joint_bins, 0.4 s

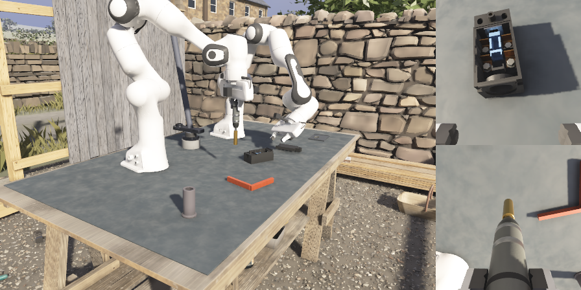R joints 16 -30 11 156 7 53 -41, 386 -196 283, 2 1 -100, 89 -46 1, 31. L joints 10 22 6 134 62 59 17, 454 119 92, -36 -71 -60, -82 55 -15, 79. Camera 1057 -1378 490, -52 81 -27, 84 54 2

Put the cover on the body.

128 128 128 128 128 128 128 0 142 99 121 156 79 67 93 234
